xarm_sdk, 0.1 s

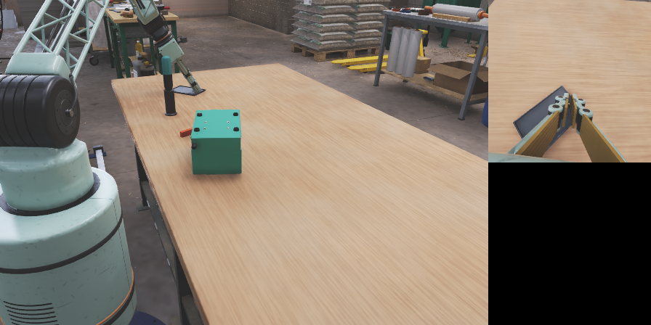R 1063 -141 31, 17 -47 -86, -95 -31 -2, 6. Base. Camera -652 -447 538, 89 4 -46, 5 -100 0
arm.set_servo_cartesian([1063.0, -141.2, 31.2, -178.8, -30.3, -72.5])
arm.set_gripper_position(29)
base.move(0.0, 0.0, 0.0)

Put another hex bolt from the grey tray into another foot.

arm.set_servo_cartesian([1068.0, -136.8, 40.6, -178.8, -30.3, -72.5])
arm.set_gripper_position(33)
